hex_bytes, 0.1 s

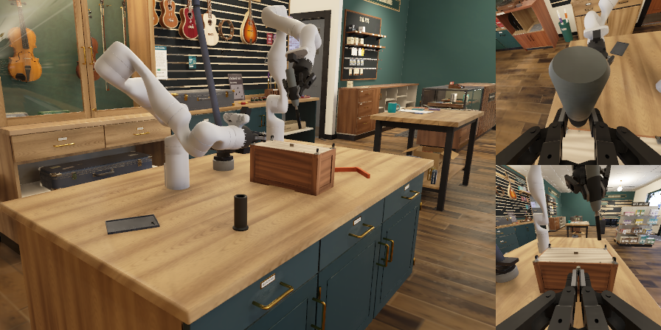R 44 227 1324, 56 11 82, 82 0 -57, 3. L 173 86 1443, -27 67 -69, -83 20 52, 30. Camera 464, 0 24 97, 100 -1 0

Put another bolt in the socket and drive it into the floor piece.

800800800800800800F4A8E884D88D7C68187A8FFF
